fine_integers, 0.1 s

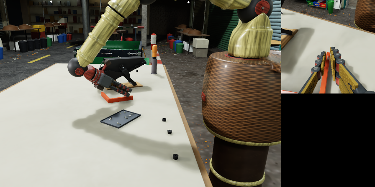R 561 -97 50, -69 -49 -53, -58 82 0, 13. Base. Camera 467 991 400, 2 -95 -31, -100 -2 1
56087,-9727,5027,6514,-20467,3656,1272,0,0,0

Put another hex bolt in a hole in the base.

56232,-9529,4442,5850,-18267,4147,1278,-1,0,0
